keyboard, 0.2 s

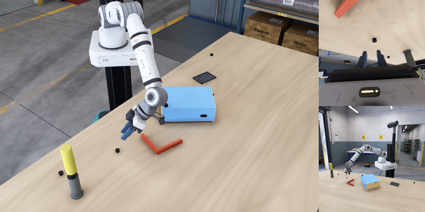R -147 891 994, -60 80 -6, 10 0 -100, 29. Base. Camera 978, 0 60 80, 100 0 0

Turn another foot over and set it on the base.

> a12 f27 s10 j2
